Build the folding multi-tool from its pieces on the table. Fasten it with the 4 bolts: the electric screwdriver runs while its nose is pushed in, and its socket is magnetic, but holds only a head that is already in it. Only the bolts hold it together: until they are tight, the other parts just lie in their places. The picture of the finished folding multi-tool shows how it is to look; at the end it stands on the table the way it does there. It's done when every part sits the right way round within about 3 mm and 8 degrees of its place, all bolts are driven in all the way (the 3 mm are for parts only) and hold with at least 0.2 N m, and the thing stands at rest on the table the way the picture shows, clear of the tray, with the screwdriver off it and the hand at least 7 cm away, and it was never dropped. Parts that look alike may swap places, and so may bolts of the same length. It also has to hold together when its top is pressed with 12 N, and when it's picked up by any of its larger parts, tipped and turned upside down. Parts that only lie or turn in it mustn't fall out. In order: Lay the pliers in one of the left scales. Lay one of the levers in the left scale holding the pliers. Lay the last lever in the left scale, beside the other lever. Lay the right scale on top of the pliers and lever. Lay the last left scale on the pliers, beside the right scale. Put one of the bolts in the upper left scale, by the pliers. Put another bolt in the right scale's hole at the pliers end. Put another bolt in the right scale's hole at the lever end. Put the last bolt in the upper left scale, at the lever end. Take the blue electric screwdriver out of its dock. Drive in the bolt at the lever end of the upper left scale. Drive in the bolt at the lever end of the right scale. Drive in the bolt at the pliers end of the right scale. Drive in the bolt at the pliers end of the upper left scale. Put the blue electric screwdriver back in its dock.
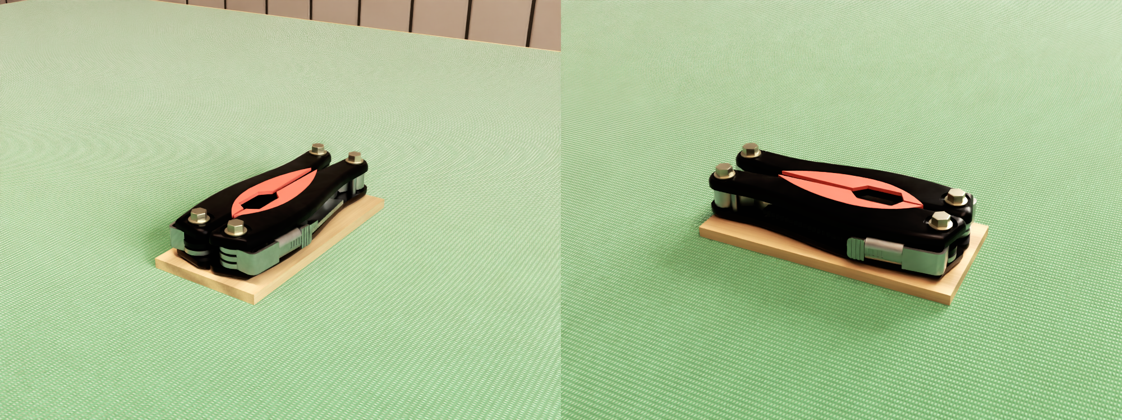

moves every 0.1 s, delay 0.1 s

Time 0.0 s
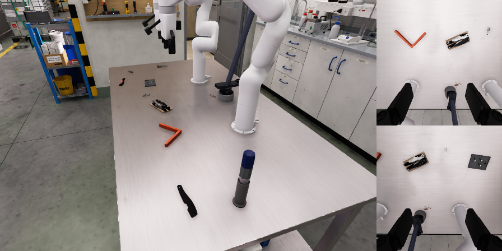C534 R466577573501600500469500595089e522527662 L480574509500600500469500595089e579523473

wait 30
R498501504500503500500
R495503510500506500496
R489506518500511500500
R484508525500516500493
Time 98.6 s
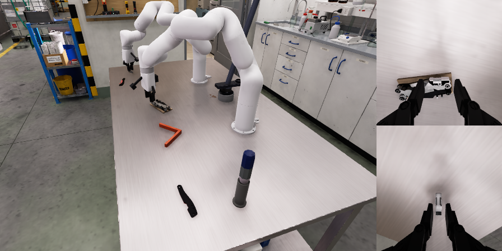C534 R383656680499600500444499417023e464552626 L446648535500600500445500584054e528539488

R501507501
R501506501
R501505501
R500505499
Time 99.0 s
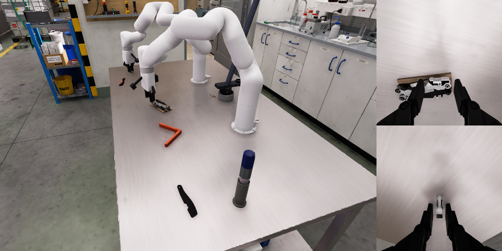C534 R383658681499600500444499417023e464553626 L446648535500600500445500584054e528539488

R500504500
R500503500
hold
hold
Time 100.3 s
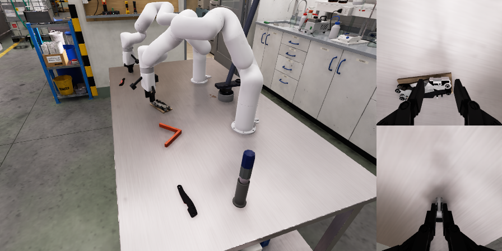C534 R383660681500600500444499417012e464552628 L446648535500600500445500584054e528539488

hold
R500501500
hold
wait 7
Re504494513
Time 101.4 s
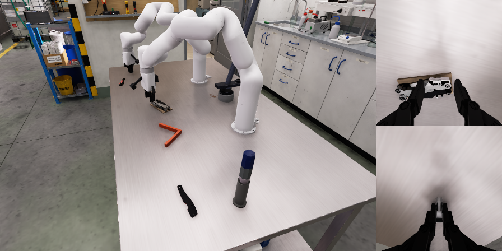C534 R383660680500600500444499417011e464553628 L446648535500600500445500584054e528539488

hold
R500500500
R500499499
R500495499 L500500500
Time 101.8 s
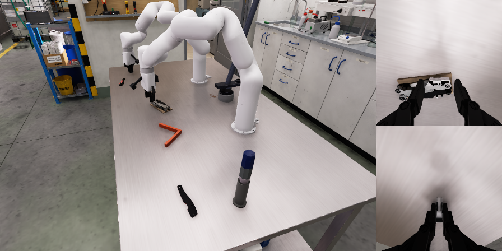C534 R383660681500600500444500417011e464551632 L446648535500600500445500584054e528539488

R500487500
R500480500
R501479501
R500481500
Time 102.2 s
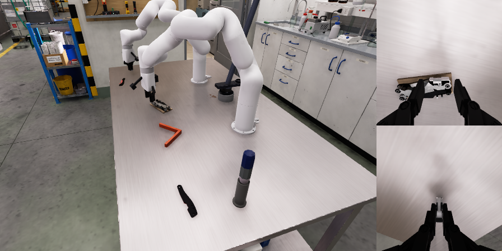C534 R384653680499600500444499417011e467548631 L446648535500600500445500584054e528539488

R499486500
R499491500
hold
hold
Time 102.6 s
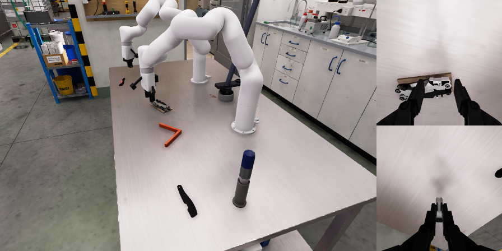C534 R384649680500600500444499417011e469546631 L446648535500600500445500584054e528539488

hold
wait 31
R501499497499501500500
R503498492498503499500
R506494484497508499500
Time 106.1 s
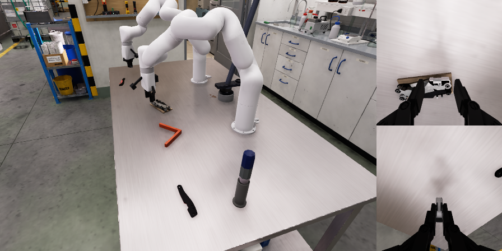C534 R384649680500600499443499418011e469546631 L446648535500600500445500584054e528539488

R510490475495513498500
R513488468493516496500
R516488462492518495500
R519486456491520494500
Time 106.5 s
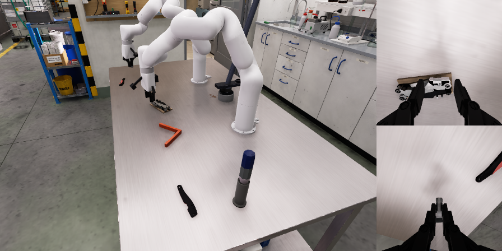C534 R388645670502600492430495429011e473542629 L446648535500600500445500584054e528539488

R521483454490522494500
R522483454490522492500
R520482453491522491500
R519483454491521490500
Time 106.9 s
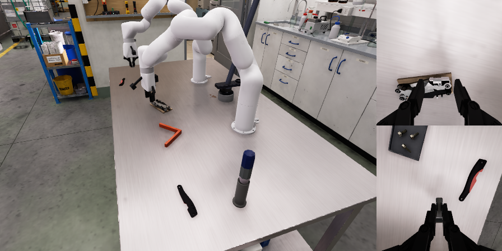C534 R397638650506597476410495456011e483535627 L446648535500600500445500584054e528539488

R519486457491520490500
R519489458492520489500
R519488455492520489500
R519488453492520488500
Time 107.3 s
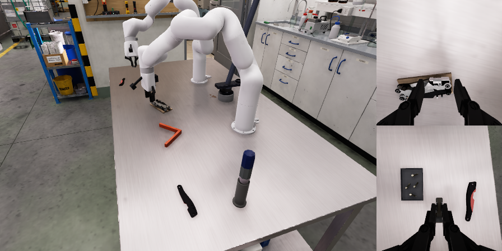C534 R405632631510592462401506486011e491530627 L446648535500600500445500584054e528539488

R520487454492520486500
R521488452492519485500
R519488452492519485500
R520490452492519484500
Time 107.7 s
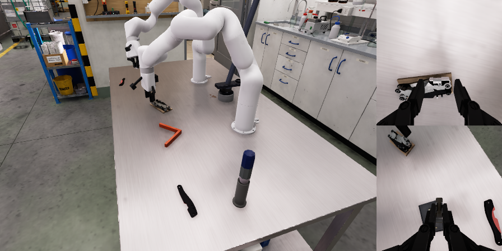C534 R414627610514584448404525515011e499527629 L446648535500600500445500584054e528539488

R521492454493518484500
R522493456494517484500 L500497500501498500500
R521492457494515484500 L500491499502495500500
R520492458494515483500 L500482498503489500504
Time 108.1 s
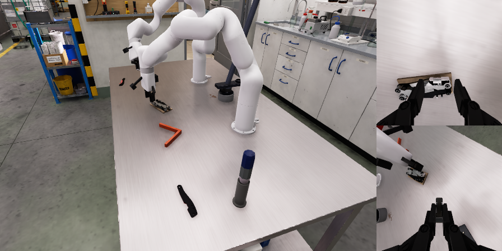C534 R423623590518574435421550535011e505525631 L446648535500600500444500583054e528539488

R519494457493515481500 L500473496506483499500
R520494456493515480500 L500462495509475497500
R521495456494514479500 L499451493511467496497
R522495455494514479500 L500446495512463494500
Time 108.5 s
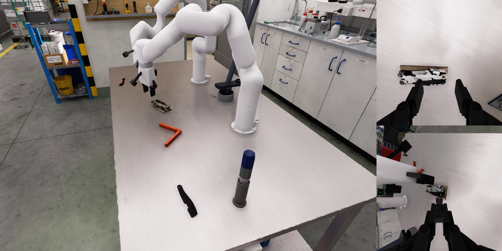C534 R432620571521562424448573545011e507524631 L446637533500600509425494566058e534535486

R522496456494512480500 L500448493513462492500
R518497461495511482500 L501455492513464490500
R516498464496510482500 L501458493513464489500
R514499472497507485500 L501467496512467489500
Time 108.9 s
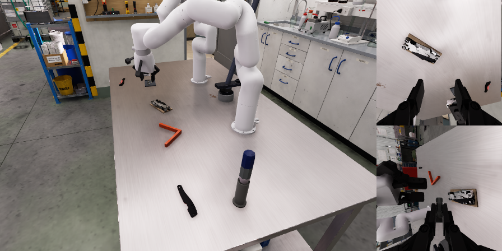C534 R441617552524548416481587545011e508524628 L446615531500596527401496515055e544529482

R508498482497505491500 L501482499510475490500
R504499489498503495500 L501497502507483492500
L501509506504491496504
L502515508
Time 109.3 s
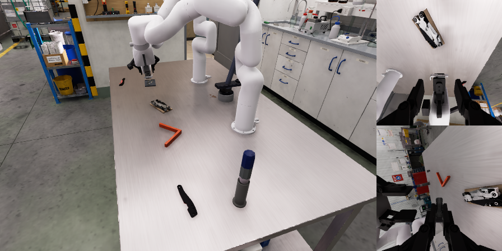C534 R445617543524541412500591542011e507525626 L447606530500591541403510476055e548527481

L502515507500499499500
L500511504
L500508503500500500496
hold
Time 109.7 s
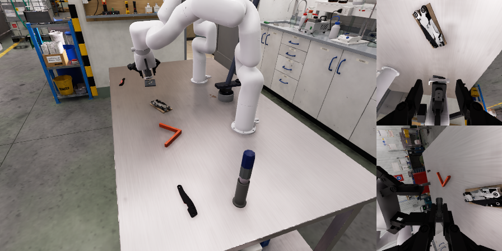C534 R445617542524541412500591542011e507525626 L447611533500591542405513473059e547528481

hold
L500500500
hold
hold
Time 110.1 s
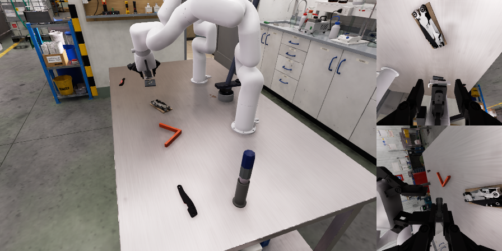C534 R445617543524541412500591542011e507525626 L447612533500591542405513473056e546528481

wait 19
L500503501
L499505503
L500507504
L499506504
L499506504500500499500
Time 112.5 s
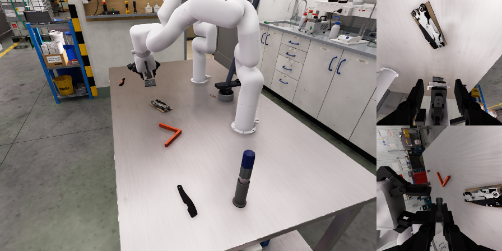C534 R445617543524541412500591542011e507525626 L447614534500591542405513473056e545528482

L500505504
L500504503
L500504502
L500505501
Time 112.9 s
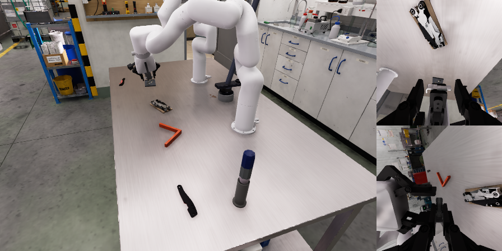C534 R445617543524541412500591542011e507525626 L447616536501591542405514473056e544529482

L500503501
hold
hold
hold
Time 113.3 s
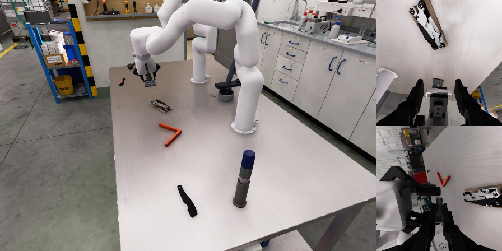C534 R445617543524541412500591542011e507525626 L447618536501591542405514473056e543529482

hold
hold
hold
L500500500500500500480
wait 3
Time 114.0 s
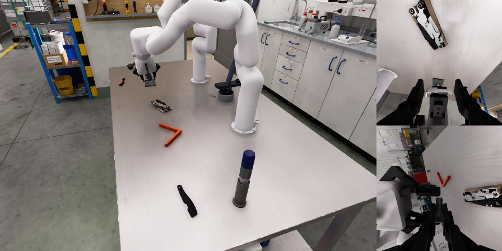C534 R445617543524541412500591542011e507525626 L447618536501591542405514473048e543529482

hold
hold
hold
hold
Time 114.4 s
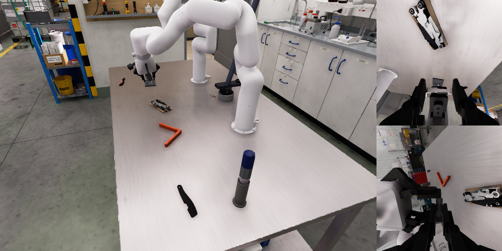C534 R445617543524541412500591542011e507525626 L447618536501591542405514473047e543529482

L499499499
hold
hold
L500499499
hold
hold
L499499499
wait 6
R500500500500500500514
R500500500500500500510
hold
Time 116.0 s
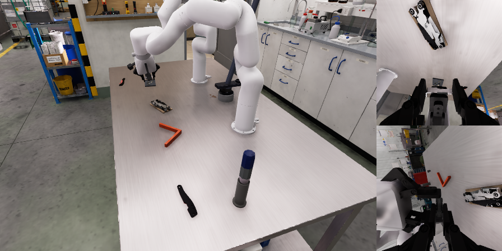C534 R445617542524541412500591542011e507525626 L447618536501591542405514473047e543529482

hold
hold
hold
R500499500
R500499501
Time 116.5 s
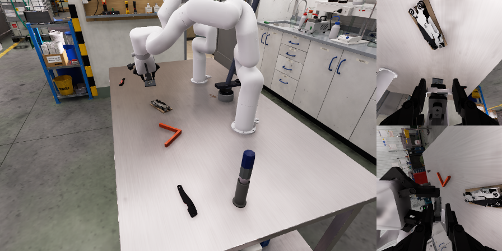C534 R445617542524541412500591542022e507525626 L446618536501591542405514473047e543529482

R499498503
R498496506
R496494511
R494493517
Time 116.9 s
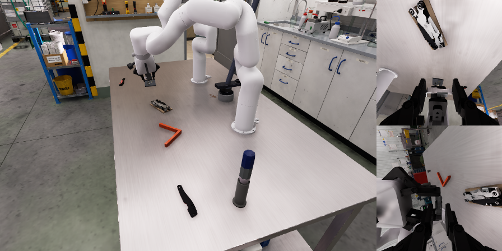C534 R445616544524541412500591542022e508525627 L446618536501591542405514473047e543529482

R494492519
R495491518
R497492513
R497494509
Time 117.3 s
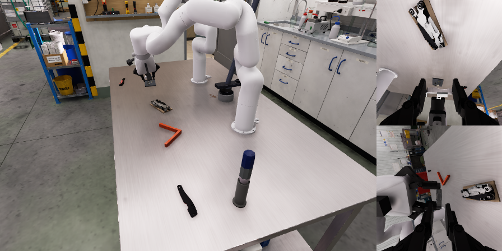C534 R442613551524541412500591542022e510524630 L447618536501591542405514473047e543529482

R499497505
hold
hold
R500500500
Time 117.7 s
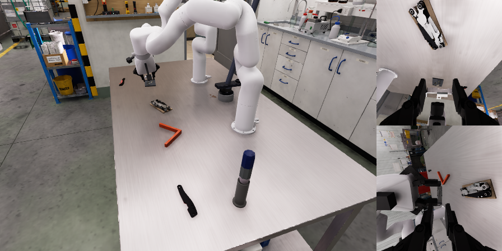C534 R442611554524541412500591542022e510524632 L447618536501591542405514473047e543529482

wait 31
R499500501500499501500 L501500500500499500500
R497500504500497506500 L502501501499496498500
R493501510500494512504 L503504502498492496500
R489502515500490520500 L504507504497486493500
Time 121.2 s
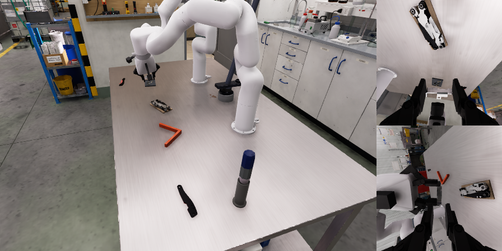C534 R441611555524542413493590542022e510524632 L447618536501591542406515469047e544529482

R486503519500486527500 L505510505495479490500
R483503522500482532500 L507510507493474488500
R479503526500480534500 L508511507493470488500
R478505528501477535500 L509513507492468488500
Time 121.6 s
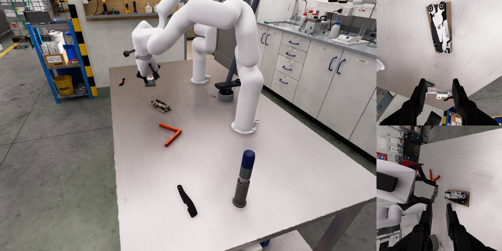C534 R434612564523552418447578535026e508524631 L450622538503594535425525438047e543530485

R477506530501474538500 L510516507492467488500
R478507529501472537500 L509516507492468490500
R478509528502471536500 L507516506492468492500
R477508529502470534500e491503492 L508515508492469493500
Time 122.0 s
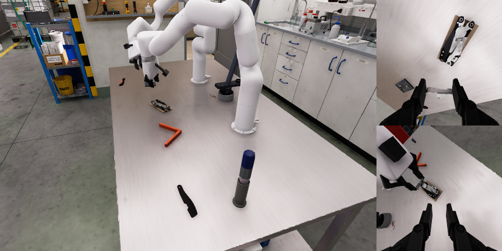C534 R424615577520566428406534504026e505525630 L453629541504597525469525408047e542531488

R478508530502468532504 L508514508492469494500
R480510530502466532500 L507514507492469495500
R480511530503466531500 L507515506493468495500
R480510526503467527500 L507515506493469497500
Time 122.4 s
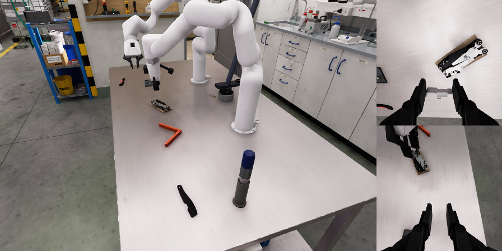C534 R416619589518576437407492464029e501526627 L456635544503599516511516402047e541531491

R479508524503467525500 L507515506493469498500
R479510526504465525500 L508516508493468499500
R478510527505463524500 L507516506493470500500
R477512529505460523500 L506517505495476500500
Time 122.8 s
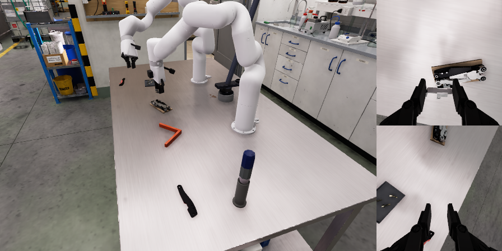C534 R407623600514585450446464424030e496528625 L459641547502600507556505417047e541533496

R477513528505460522500 L504516503497484500500
R477515529506459520500 L503515501498490500500
R478516527506458518500e483510493 L501511501499496501500
R478517529506458517500 L501508500
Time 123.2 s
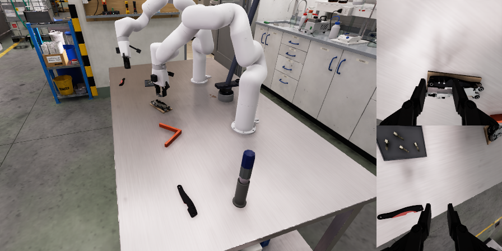C534 R396629613511593465513464408030e489532624 L461648548501600502576501435047e539535499

R478518529507457516500 L500504500
R479517529508457513500
R479516528508456511500 L500501500
R481515528508460509500
